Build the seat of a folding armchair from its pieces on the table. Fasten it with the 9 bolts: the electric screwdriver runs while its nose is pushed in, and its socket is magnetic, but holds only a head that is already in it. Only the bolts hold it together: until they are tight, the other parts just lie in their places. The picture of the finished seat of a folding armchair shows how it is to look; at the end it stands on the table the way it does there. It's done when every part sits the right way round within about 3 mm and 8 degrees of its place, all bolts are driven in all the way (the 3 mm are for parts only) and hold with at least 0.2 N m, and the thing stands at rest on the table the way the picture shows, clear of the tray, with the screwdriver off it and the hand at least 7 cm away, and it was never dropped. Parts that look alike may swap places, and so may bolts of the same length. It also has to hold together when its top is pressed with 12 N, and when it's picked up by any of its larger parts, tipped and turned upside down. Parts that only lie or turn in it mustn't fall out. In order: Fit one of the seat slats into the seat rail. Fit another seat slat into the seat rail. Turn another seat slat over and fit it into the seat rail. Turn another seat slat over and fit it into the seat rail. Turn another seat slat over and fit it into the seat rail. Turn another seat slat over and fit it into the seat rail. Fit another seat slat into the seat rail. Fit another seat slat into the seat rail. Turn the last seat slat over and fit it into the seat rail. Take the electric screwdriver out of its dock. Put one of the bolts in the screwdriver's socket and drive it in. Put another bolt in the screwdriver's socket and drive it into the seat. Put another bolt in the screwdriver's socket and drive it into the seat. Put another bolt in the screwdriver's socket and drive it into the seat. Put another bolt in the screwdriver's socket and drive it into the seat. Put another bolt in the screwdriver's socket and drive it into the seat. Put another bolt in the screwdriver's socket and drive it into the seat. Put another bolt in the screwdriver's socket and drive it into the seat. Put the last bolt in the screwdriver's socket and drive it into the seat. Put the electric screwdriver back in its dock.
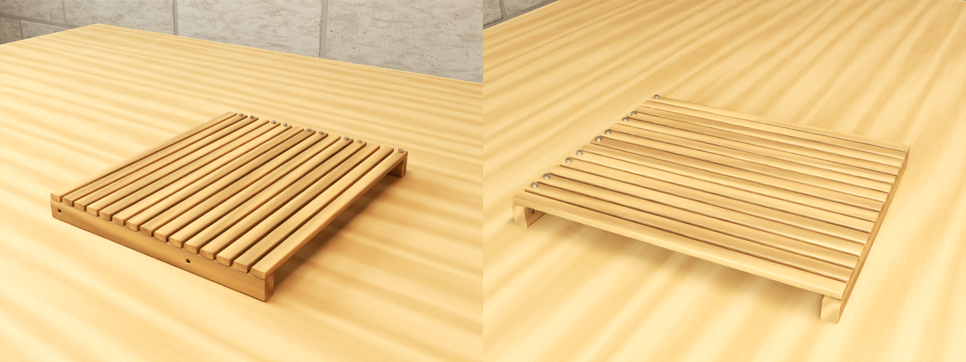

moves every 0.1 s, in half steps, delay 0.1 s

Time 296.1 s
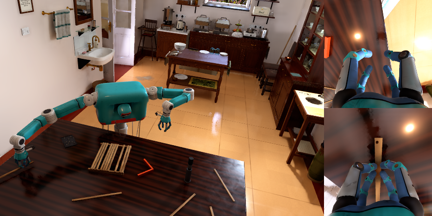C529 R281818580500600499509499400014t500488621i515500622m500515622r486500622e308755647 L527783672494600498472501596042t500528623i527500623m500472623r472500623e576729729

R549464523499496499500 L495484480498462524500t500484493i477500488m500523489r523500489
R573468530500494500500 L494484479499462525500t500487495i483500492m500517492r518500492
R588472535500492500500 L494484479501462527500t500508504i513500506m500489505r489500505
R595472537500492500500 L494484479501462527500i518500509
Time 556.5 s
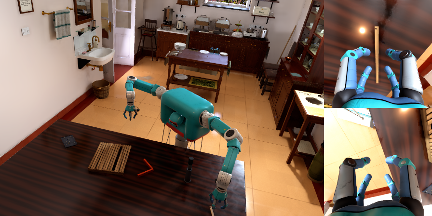C529 R453784707501600500401501485050t500468623i531500623m500532623r469500623e448732780 L606798502500600500566500575050t500532624i532500623m500468623r468500623e630720566

hold
hold
hold
hold
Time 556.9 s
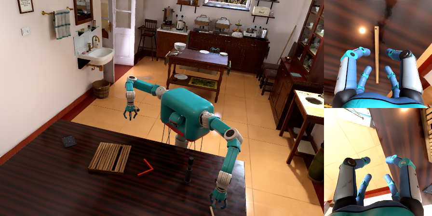C529 R453784707501600500401501485050t500468623i531500623m500532623r469500623e448732780 L606798502500600500566500575050t500532624i532500623m500468623r468500623e630720566

hold
hold
hold
hold
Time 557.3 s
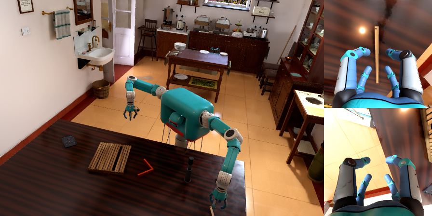C529 R453784707501600500401501485050t500468623i531500623m500532623r469500623e448732780 L606798502500600500566500575050t500532624i532500623m500468623r468500623e630720566

hold
hold
hold
hold
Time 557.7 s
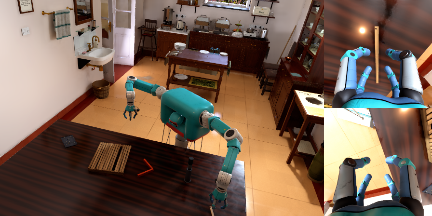C529 R453784707501600500401501485050t500468623i531500623m500532623r469500623e448732780 L606798502500600500566500575050t500532624i532500623m500468623r468500623e630720566

hold
hold
hold
hold
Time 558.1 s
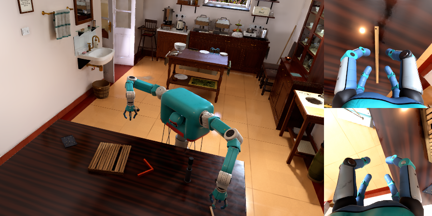C529 R453784707501600500401501485050t500468623i531500623m500532623r469500623e448732780 L606798502500600500566500575050t500532624i532500623m500468623r468500623e630720566

L500502500
L500518500
L497538500
L497560500
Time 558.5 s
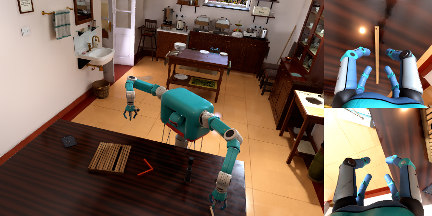C529 R453784707501600500401501485050t500468623i531500623m500532623r469500623e448732780 L606800502500600500566500575050t500532624i532500623m500468623r468500623e630721566

L496568501
L497560500
L497546500499502501500
L499536501
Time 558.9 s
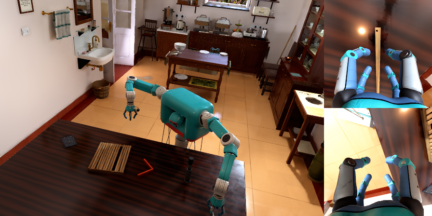C529 R453784707501600500401501485050t500468623i531500623m500532623r469500623e448732780 L605814502501600500566500575050t500532624i532500623m500468623r468500623e625727564

L501528501
L501522501
L501516501
L501508501
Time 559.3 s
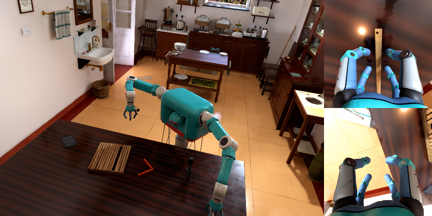C529 R453784707501600500401501485050t500468623i531500623m500532623r469500623e448732780 L605821502500600500567500574050t500532624i532500623m500468623r468500623e624732563

hold
hold
hold
hold
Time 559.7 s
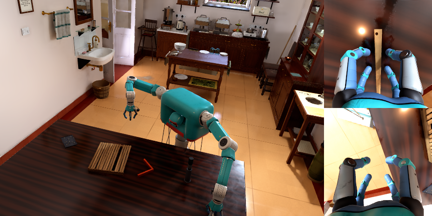C529 R453784707501600500401501485050t500468623i531500623m500532623r469500623e448732780 L605823502500600500567500575050t500532624i532500623m500468623r468500623e623732563

hold
hold
hold
L501498501
